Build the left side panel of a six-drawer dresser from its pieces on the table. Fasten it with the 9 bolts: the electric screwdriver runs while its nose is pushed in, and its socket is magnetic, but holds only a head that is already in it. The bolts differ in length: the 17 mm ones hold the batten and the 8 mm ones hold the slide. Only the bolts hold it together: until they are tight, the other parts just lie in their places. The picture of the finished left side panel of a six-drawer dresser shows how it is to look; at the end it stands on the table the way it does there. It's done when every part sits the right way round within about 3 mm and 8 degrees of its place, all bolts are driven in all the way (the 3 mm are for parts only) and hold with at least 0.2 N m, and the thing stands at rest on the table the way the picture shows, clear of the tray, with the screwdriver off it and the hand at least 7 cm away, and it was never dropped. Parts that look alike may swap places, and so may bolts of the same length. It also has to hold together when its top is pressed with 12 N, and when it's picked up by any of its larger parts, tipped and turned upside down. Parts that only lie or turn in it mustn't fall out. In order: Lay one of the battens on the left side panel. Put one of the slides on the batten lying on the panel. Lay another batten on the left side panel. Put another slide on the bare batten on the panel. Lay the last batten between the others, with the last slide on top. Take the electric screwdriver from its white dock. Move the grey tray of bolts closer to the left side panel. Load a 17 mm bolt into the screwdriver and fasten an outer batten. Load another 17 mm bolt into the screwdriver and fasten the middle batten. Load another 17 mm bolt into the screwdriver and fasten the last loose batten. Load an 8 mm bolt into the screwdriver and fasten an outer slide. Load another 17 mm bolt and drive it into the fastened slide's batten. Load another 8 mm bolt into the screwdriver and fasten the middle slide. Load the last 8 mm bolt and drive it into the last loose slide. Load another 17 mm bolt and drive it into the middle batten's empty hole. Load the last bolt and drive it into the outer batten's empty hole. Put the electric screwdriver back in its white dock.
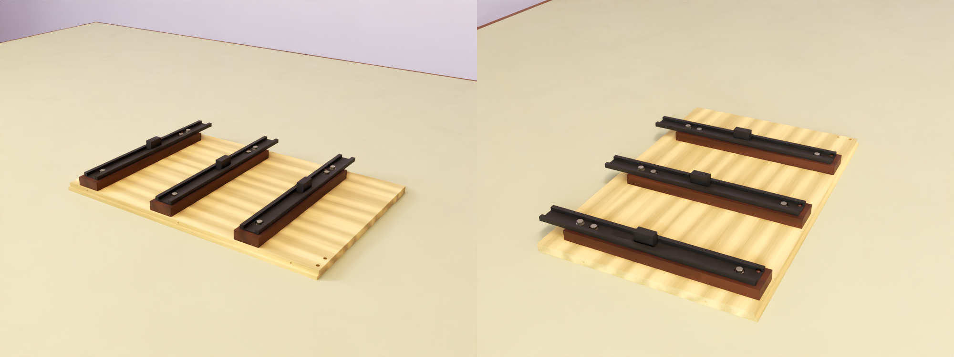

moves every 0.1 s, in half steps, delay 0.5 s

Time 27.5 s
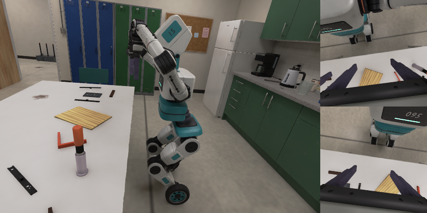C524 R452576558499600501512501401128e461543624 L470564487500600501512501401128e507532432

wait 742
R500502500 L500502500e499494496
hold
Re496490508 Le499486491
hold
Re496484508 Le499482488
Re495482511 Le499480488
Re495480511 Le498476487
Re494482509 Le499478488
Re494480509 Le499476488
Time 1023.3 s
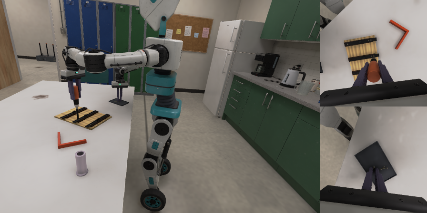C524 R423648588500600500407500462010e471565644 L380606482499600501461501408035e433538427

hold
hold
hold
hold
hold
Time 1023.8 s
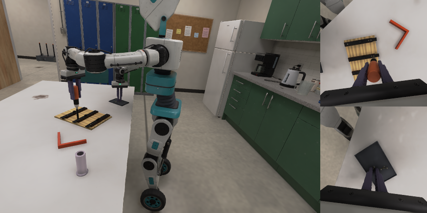C524 R423648588500600500407500462010e471565644 L380606482499600501461501408035e433538427

hold
hold
hold
hold
hold
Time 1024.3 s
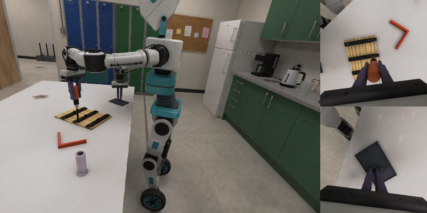C524 R423648588500600500407500462010e471565644 L380606482499600501461501408035e433538427

hold
hold
hold
hold
hold
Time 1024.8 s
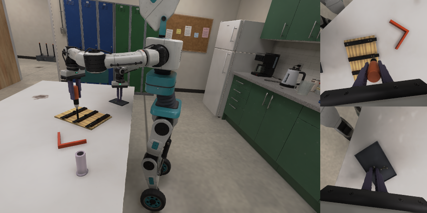C524 R423648588500600500407500462010e471565644 L380606482499600501461501408035e433538427

hold
hold
hold
hold
hold
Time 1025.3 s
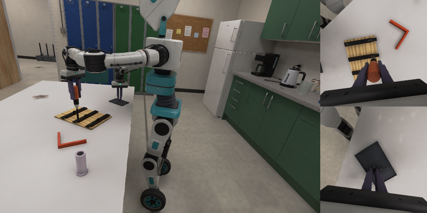C524 R423648588500600500407500462010e471565644 L380606482499600501461501408035e433538427

hold
hold
hold
hold
hold
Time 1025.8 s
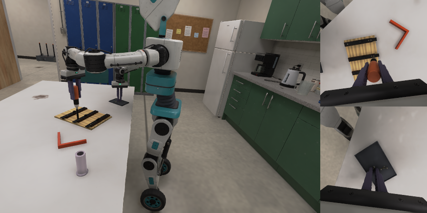C524 R423648588500600500407500462010e471565644 L380606482499600501461501408035e433538427

hold
hold
hold
hold
hold
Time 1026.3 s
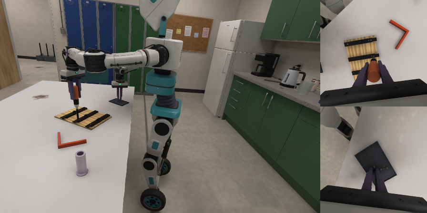C524 R423648588500600500407500462010e471565644 L380606482499600501461501408035e433538427

hold
hold
hold
hold
hold
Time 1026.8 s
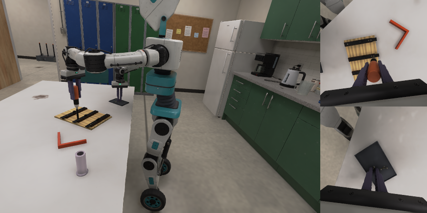C524 R423648588500600500407500462010e471565644 L380606482499600501461501408035e433538427

hold
hold
hold
hold
hold
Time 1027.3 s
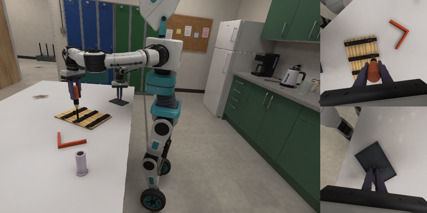C524 R423648588500600500407500462010e471565644 L380606482499600501461501408035e433538427

hold
hold
hold
hold
hold
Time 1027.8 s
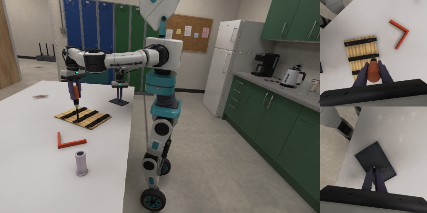C524 R423648588500600500407500462010e471565644 L380606482499600501461501408035e433538427

hold
hold
hold
hold
hold
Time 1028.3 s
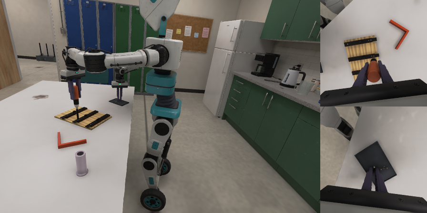C524 R423648588500600500407500462010e471565644 L380606482499600501461501408035e433538427

hold
hold
hold
hold
hold
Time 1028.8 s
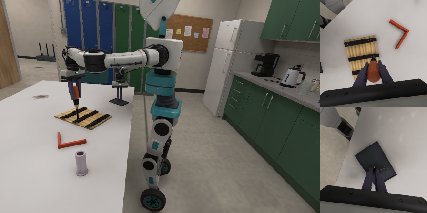C524 R423648588500600500407500462010e471565644 L380606482499600501461501408035e433538427

hold
hold
hold
hold
hold
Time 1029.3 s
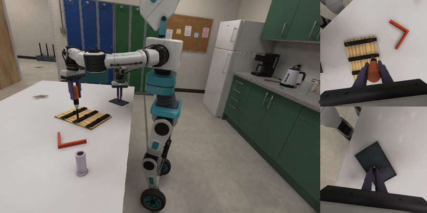C524 R423648588500600500407500462010e471565644 L380606482499600501461501408035e433538427

hold
hold
hold
hold
hold
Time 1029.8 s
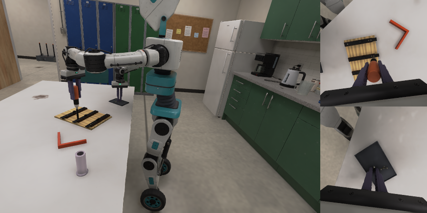C524 R423648588500600500407500462010e471565644 L380606482499600501461501408035e433538427

hold
hold
hold
hold
hold
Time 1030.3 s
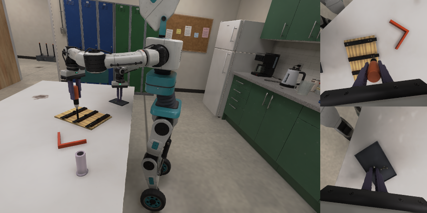C524 R423648588500600500407500462010e471565644 L380606482499600501461501408035e433538427

hold
L499502498
L496500498
L496498498
R500502500 L497498499
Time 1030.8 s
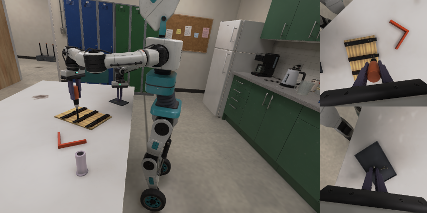C524 R423648588500600500407500462010e471565644 L380606482499600501461501408035e433538427

L498500501
hold
hold
L503502501
hold
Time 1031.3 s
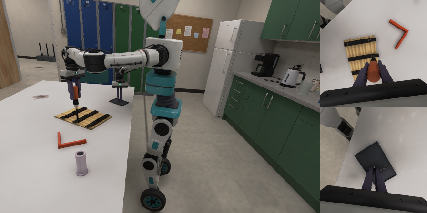C524 R423648588500600500407500462010e471565644 L380606481499600501461500408035e433538427

hold
hold
hold
hold
hold
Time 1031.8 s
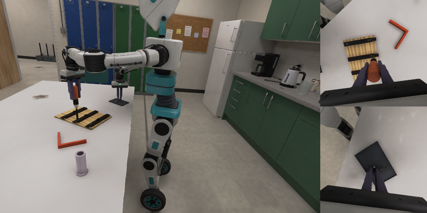C524 R423648588500600500407500462010e471565644 L380606482499600500462500408035e433538427

hold
hold
hold
hold
hold
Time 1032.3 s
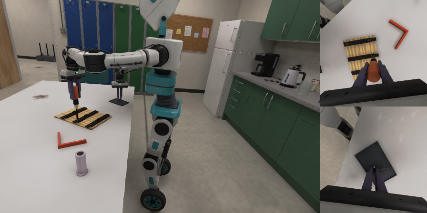C524 R423648588500600500407500462010e471565644 L380606482499600500461500408035e433538427

hold
hold
hold
hold
hold
